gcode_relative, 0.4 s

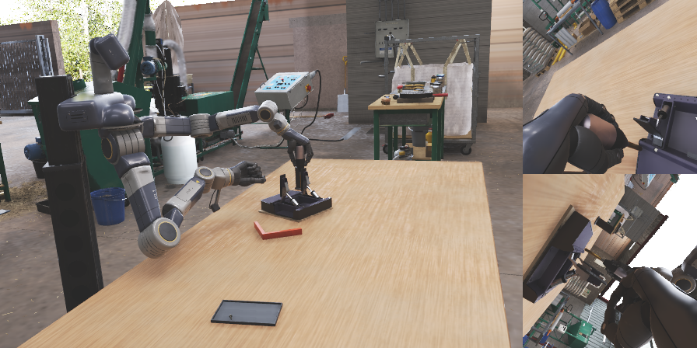R 539 -78 158, 96 -26 -11, 26 97 0, 0, tips 18 41 105, 19 53 107, 7 44 68, -10 42 61, -22 41 54. L 717 98 163, 2 1 -100, -98 18 -1, 22, tips 15 -26 124, 24 -63 125, 7 -63 125, -10 -43 56, -21 -42 51. Base. Camera 159 -1711 580, 21 95 -23, 97 -23 -6

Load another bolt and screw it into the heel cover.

T2 G91 G1 X5.9 Y-0.5 Z0.0 A0.0 B0.0 C0.0 S7.1
